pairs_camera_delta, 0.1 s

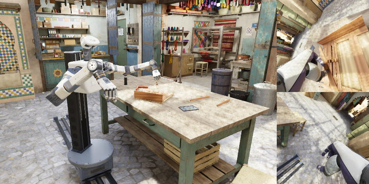R -158 52 1096, 1 96 28, 78 17 -60, 21, tips 15 22 125, 15 72 125, 7 43 75, -10 40 66, -21 39 59. L 196 -92 1994, 26 93 26, 1 -27 96, 5, tips 15 -33 124, 16 -62 125, 7 -45 64, -10 -43 57, -22 -42 52. Base. Camera 609, -1 -96 -28

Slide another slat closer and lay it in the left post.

R: position x=+0 y=+0 z=+0 rotation rx=+0.1 ry=+0.0 rz=-0.1 grip=-1 thumb thumb_x=+0 thumb_y=+0 thumb_z=+0 index index_x=+0 index_y=+0 index_z=+0 middle middle_x=+0 middle_y=+0 middle_z=+0 ring ring_x=+0 ring_y=+0 ring_z=+0 little little_x=+0 little_y=+0 little_z=+0 | L: position x=-17 y=+3 z=-7 rotation rx=+0.1 ry=+9.1 rz=+2.7 grip=-5 thumb thumb_x=+1 thumb_y=-6 thumb_z=-2 index index_x=+1 index_y=+6 index_z=-2 middle middle_x=+0 middle_y=+0 middle_z=+0 ring ring_x=+0 ring_y=+0 ring_z=+0 little little_x=+0 little_y=+0 little_z=+0 | base forward=+0 left=+0 turn_left=+0.0
